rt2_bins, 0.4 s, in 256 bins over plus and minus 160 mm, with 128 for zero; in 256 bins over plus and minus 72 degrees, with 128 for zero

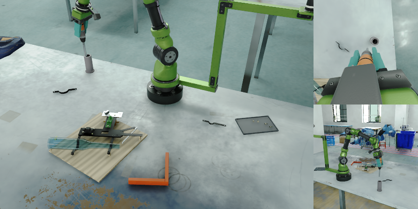R 6 -436 239, -1 -30 -95, -100 2 1, 35. Camera 1054 430 787, -73 -33 -60, -41 91 0

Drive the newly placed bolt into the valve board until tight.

0 187 167 128 128 128 139 255
